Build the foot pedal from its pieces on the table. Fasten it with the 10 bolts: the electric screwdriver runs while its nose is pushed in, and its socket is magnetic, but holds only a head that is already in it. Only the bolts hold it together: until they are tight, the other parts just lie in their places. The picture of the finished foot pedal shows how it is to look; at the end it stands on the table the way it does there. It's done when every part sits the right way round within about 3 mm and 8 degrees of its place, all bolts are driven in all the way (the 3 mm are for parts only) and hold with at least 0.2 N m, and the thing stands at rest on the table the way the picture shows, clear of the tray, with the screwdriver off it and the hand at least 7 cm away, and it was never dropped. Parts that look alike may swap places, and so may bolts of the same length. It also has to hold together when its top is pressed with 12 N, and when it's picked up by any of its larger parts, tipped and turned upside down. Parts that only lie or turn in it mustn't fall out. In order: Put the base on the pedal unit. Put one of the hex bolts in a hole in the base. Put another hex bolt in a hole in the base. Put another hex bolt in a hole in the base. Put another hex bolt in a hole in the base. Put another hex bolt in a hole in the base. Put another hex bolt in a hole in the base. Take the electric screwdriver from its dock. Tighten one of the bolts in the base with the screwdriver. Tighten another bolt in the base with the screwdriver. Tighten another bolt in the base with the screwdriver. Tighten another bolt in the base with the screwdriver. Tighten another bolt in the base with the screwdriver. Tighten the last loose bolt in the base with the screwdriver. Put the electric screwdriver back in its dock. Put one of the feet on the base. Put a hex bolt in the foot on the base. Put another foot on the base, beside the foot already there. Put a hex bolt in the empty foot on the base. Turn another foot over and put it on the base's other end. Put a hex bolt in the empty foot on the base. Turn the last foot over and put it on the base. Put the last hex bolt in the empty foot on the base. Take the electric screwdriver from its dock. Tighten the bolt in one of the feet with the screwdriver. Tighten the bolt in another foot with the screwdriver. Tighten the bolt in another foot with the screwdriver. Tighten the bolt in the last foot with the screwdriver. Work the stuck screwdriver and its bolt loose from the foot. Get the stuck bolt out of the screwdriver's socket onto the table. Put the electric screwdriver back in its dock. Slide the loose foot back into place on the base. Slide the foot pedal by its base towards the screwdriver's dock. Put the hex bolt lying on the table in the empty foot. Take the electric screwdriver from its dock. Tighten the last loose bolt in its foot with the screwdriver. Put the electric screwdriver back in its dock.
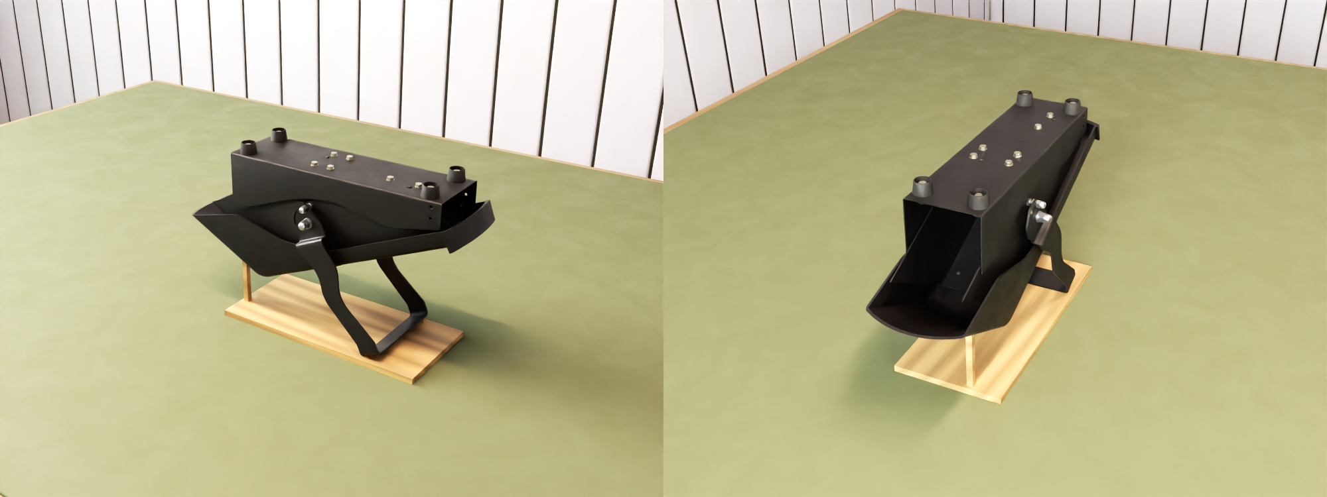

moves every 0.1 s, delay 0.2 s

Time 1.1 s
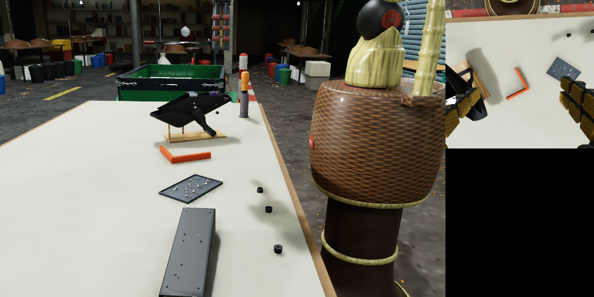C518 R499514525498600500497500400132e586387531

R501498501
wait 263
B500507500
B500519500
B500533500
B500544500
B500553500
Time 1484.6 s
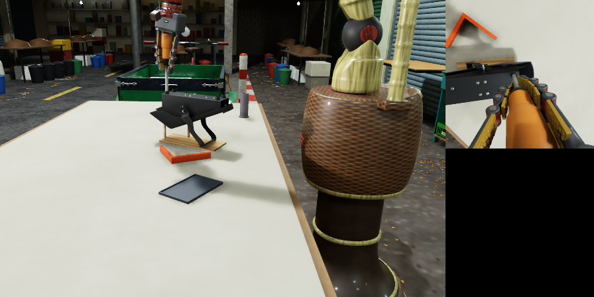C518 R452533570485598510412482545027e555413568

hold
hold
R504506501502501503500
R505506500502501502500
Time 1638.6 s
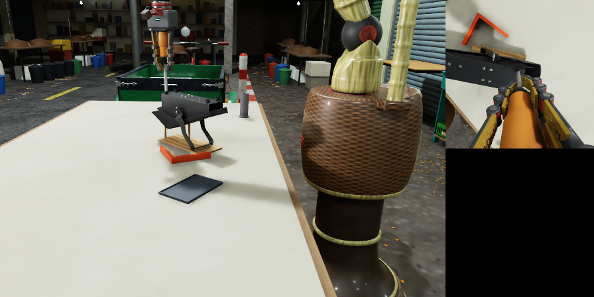C518 R452532570502600504411500546025e546419569

hold
hold
hold
hold
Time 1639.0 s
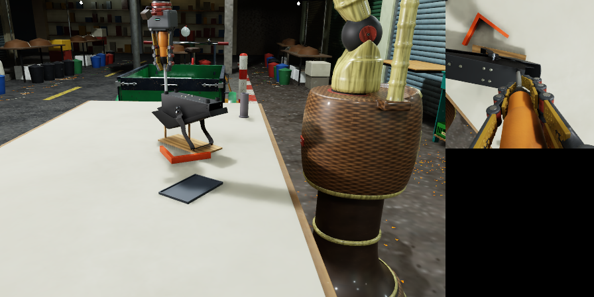C518 R452532570502600504411500546025e546419569

hold
hold
hold
hold
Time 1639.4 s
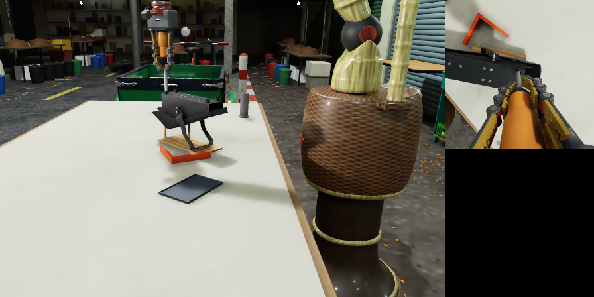C518 R452532570502600505411500546025e547418569

hold
hold
hold
hold
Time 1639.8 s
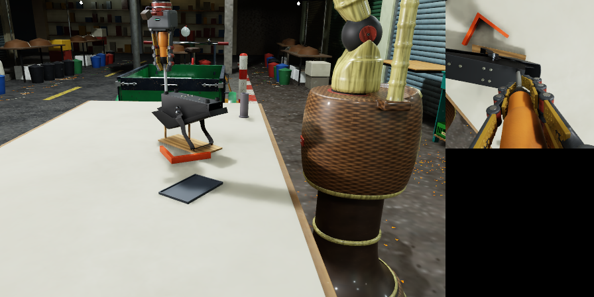C518 R452532570502600504411500546025e546419569

hold
hold
hold
hold
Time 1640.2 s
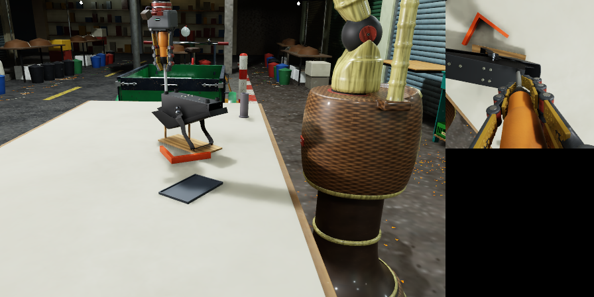C518 R452532570502600505411499546025e547418569

hold
hold
hold
hold
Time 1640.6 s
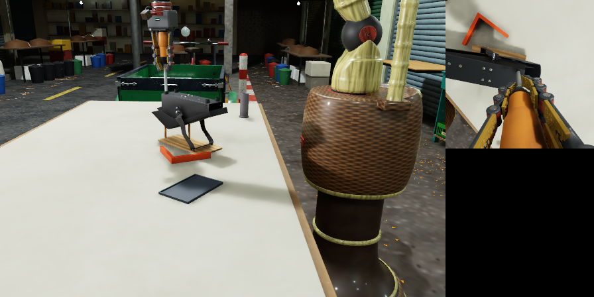C518 R452532570502600504411500546025e546419569

hold
hold
hold
hold
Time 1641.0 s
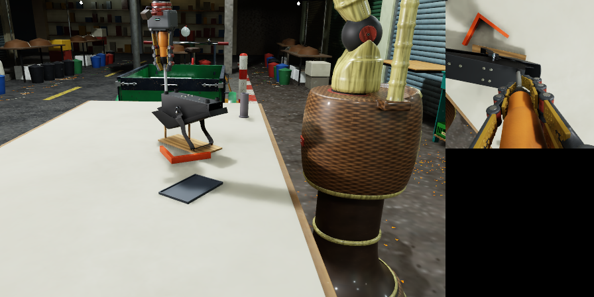C518 R452532570502600504411500546025e546419569

hold
hold
hold
hold
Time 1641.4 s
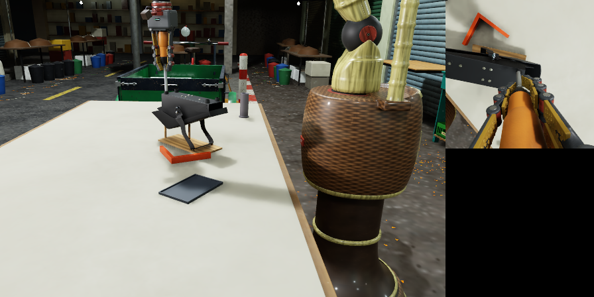C518 R452532570502600504411500546025e546419569

hold
hold
hold
hold
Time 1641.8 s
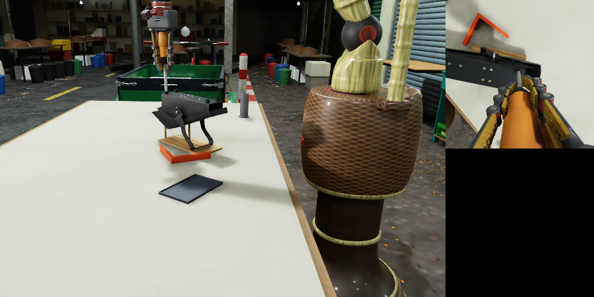C518 R452532570502600504411500546025e546419569

hold
hold
hold
hold
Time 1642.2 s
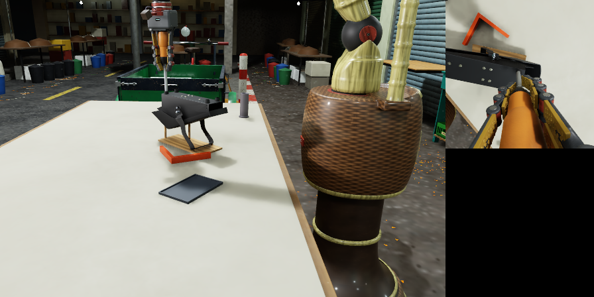C518 R452532570502600504411500546025e546419569

hold
hold
hold
hold
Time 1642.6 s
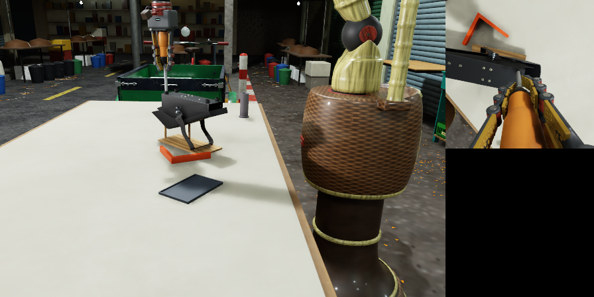C518 R452532570502600504411500546025e546419569

hold
hold
hold
hold
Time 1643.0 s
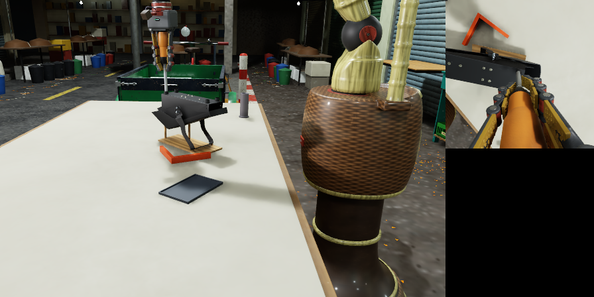C518 R452532570502600504411500546025e546419569

hold
hold
hold
hold
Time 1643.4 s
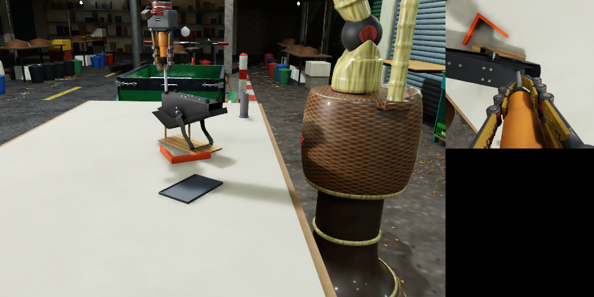C518 R452532570502600504411500546025e546419569

hold
hold
hold
hold
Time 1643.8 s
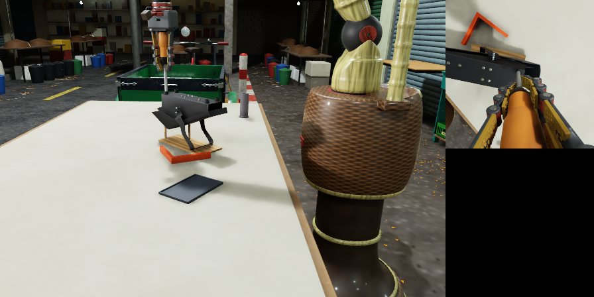C518 R452532570502600505411500546025e547418569

hold
hold
hold
hold
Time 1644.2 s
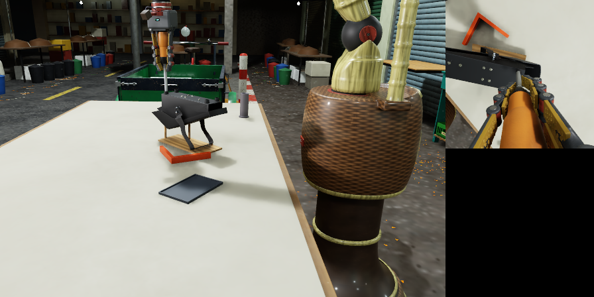C518 R452532570502600505411500546025e546419569

hold
hold
hold
hold
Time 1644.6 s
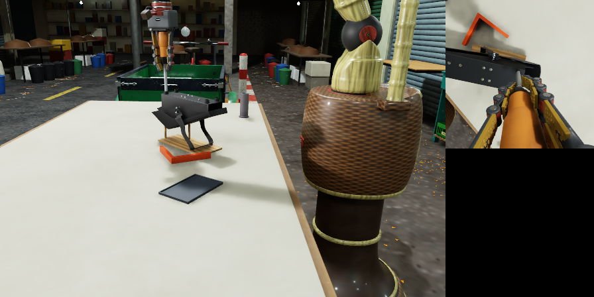C518 R452532570502600504411500546025e546419569

hold
hold
hold
hold
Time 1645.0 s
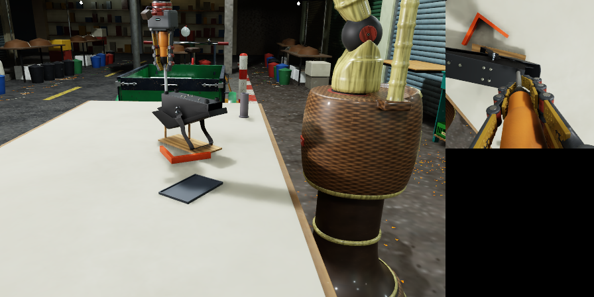C518 R452532570502600504411500546025e547418569

hold
hold
hold
hold
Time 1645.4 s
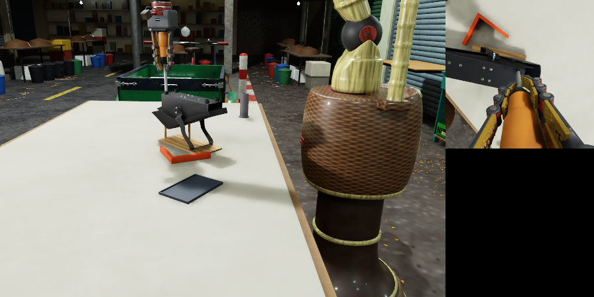C518 R452532570503600504411500546025e546419569

hold
hold
hold
hold
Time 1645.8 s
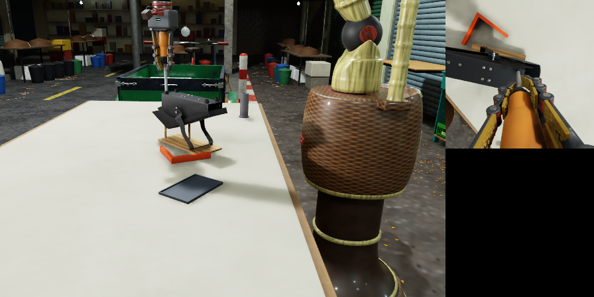C518 R452532570501600505411499546025e547418569

hold
hold
hold
hold
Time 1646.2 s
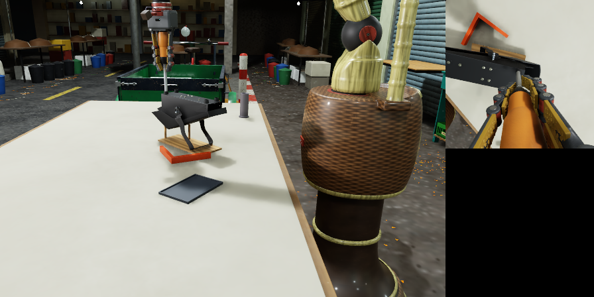C518 R452532570502600505411499546025e547418569

hold
hold
hold
hold
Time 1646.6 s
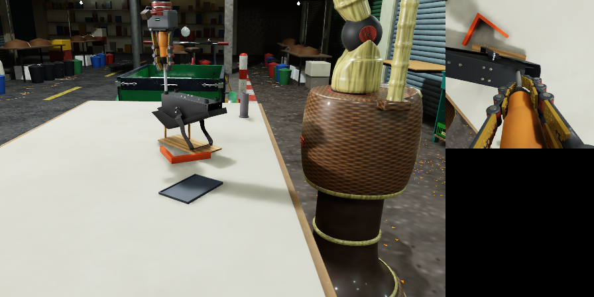C518 R452532570502600504411500546025e546419569

hold
hold
hold
hold
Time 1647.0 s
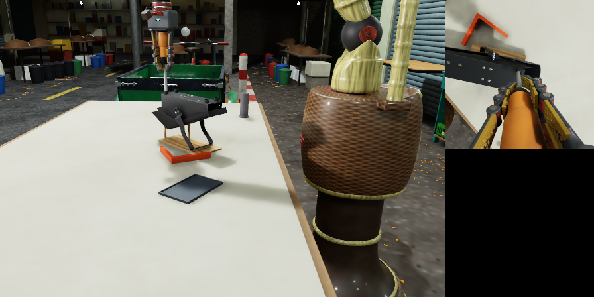C518 R452532570502600505411499546025e547418569

hold
hold
hold
hold
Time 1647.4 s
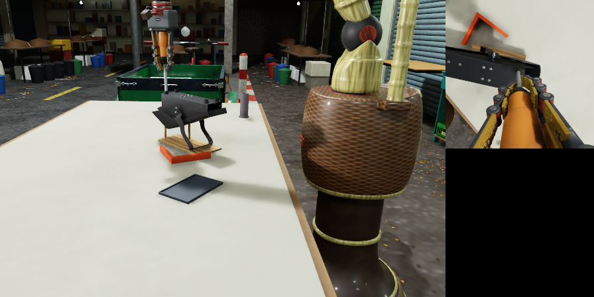C518 R452532570502600505411499546025e547418569

hold
hold
hold
hold
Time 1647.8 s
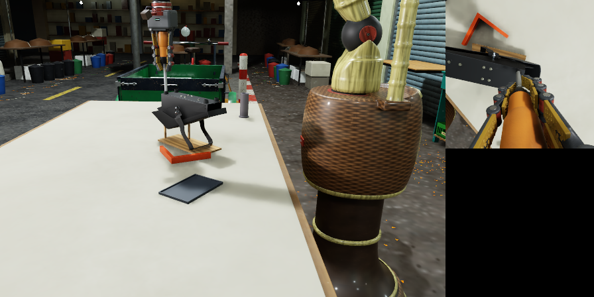C518 R452532570502600504411500546025e547418569

hold
hold
hold
hold
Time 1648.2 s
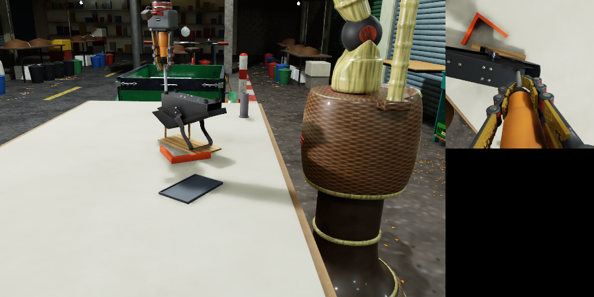C518 R452532570502600505411499546025e547418569

hold
hold
hold
hold
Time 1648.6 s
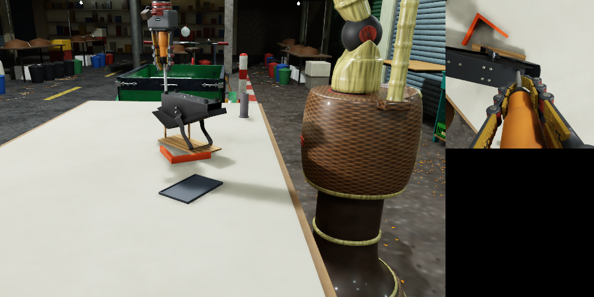C518 R452532570502600504411500546025e546418569

hold
hold
hold
hold
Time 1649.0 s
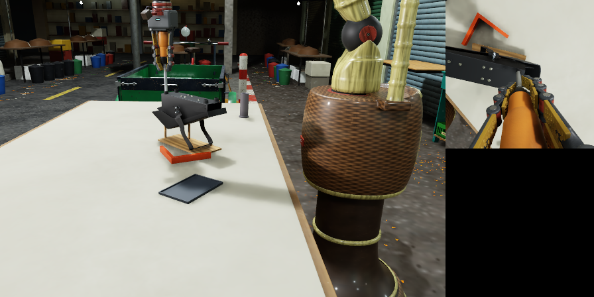C518 R452532570502600504411500546025e547418569

hold
hold
hold
hold
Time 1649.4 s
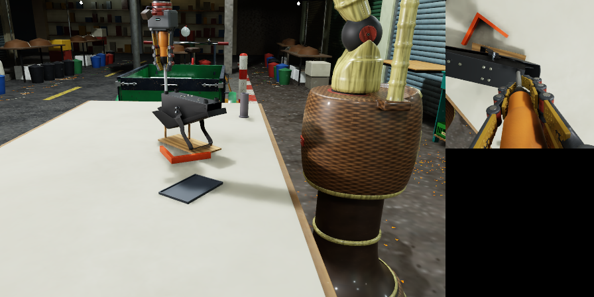C518 R452532570501600505411499546025e547418569

hold
hold
hold
hold
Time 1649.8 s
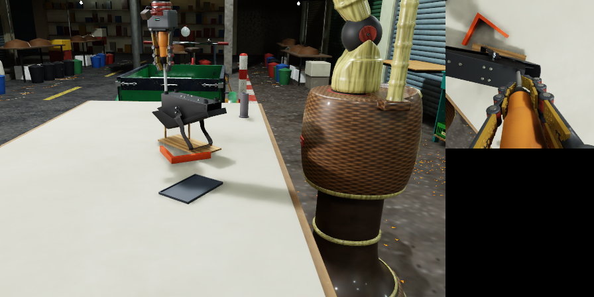C518 R452532570502600504411500546025e546419569

hold
hold
hold
hold
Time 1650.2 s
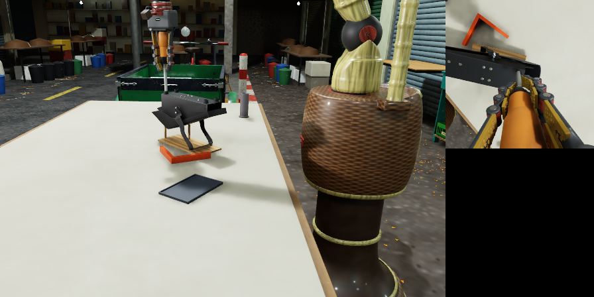C518 R452532570502600504411500546025e547418569

hold
hold
hold
hold
